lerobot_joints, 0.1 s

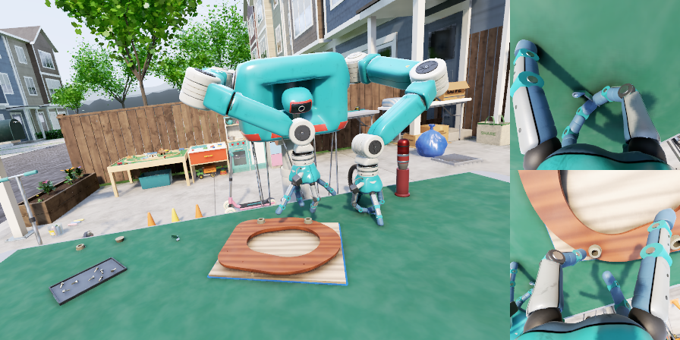R joints 82 31 -100 94 -96 61 65, 419 -90 74, 0 2 -100, -97 -26 0, 38, tips 0 -26 123, 92 0 112, 0 25 123, -96 0 108. L joints 74 31 -105 95 -107 56 -14, 384 116 0, 0 -1 -100, -16 -99 1, 0, tips 0 5 110, 91 0 113, 0 -5 110, -91 0 113. Torso joints 487. Base. Camera 1107 -313 382, -96 12 -25, 15 98 -12
{"right_j1.pos": 82.3, "right_j2.pos": 31.4, "right_j3.pos": -99.9, "right_j4.pos": 93.9, "right_j5.pos": -95.9, "right_j6.pos": 61.0, "right_j7.pos": 65.2, "right_grip.pos": 30, "right_thumb_x.pos": 0.0, "right_thumb_y.pos": -25.8, "right_thumb_z.pos": 123.4, "right_index_x.pos": 92.3, "right_index_y.pos": 0.0, "right_index_z.pos": 111.9, "right_middle_x.pos": 0.0, "right_middle_y.pos": 25.4, "right_middle_z.pos": 123.0, "right_ring_x.pos": -96.0, "right_ring_y.pos": 0.0, "right_ring_z.pos": 108.3, "left_j1.pos": 74.2, "left_j2.pos": 30.9, "left_j3.pos": -104.7, "left_j4.pos": 94.9, "left_j5.pos": -106.7, "left_j6.pos": 56.2, "left_j7.pos": -13.8, "left_grip.pos": 0, "left_thumb_x.pos": 0.0, "left_thumb_y.pos": 5.4, "left_thumb_z.pos": 110.0, "left_index_x.pos": 90.7, "left_index_y.pos": 0.0, "left_index_z.pos": 112.8, "left_middle_x.pos": 0.0, "left_middle_y.pos": -5.3, "left_middle_z.pos": 109.8, "left_ring_x.pos": -91.1, "left_ring_y.pos": 0.0, "left_ring_z.pos": 113.0, "t1.pos": 486.7, "forward.pos": 0.0, "left.pos": 0.0, "turn_left.pos": 0.0}

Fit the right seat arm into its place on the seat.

{"right_j1.pos": 82.3, "right_j2.pos": 31.4, "right_j3.pos": -99.9, "right_j4.pos": 93.9, "right_j5.pos": -95.9, "right_j6.pos": 61.0, "right_j7.pos": 65.2, "right_grip.pos": 30, "right_thumb_x.pos": 0.0, "right_thumb_y.pos": -26.0, "right_thumb_z.pos": 123.5, "right_index_x.pos": 95.6, "right_index_y.pos": 0.0, "right_index_z.pos": 108.8, "right_middle_x.pos": 0.0, "right_middle_y.pos": 25.2, "right_middle_z.pos": 123.4, "right_ring_x.pos": -96.0, "right_ring_y.pos": 0.0, "right_ring_z.pos": 108.2, "left_j1.pos": 74.9, "left_j2.pos": 31.7, "left_j3.pos": -104.4, "left_j4.pos": 96.1, "left_j5.pos": -106.4, "left_j6.pos": 56.7, "left_j7.pos": -13.5, "left_grip.pos": 0, "left_thumb_x.pos": 0.0, "left_thumb_y.pos": 1.6, "left_thumb_z.pos": 107.6, "left_index_x.pos": 84.7, "left_index_y.pos": 0.0, "left_index_z.pos": 116.8, "left_middle_x.pos": 0.0, "left_middle_y.pos": 1.7, "left_middle_z.pos": 105.8, "left_ring_x.pos": -86.1, "left_ring_y.pos": 0.0, "left_ring_z.pos": 117.0, "t1.pos": 486.6, "forward.pos": 0.0, "left.pos": 0.0, "turn_left.pos": 0.0}
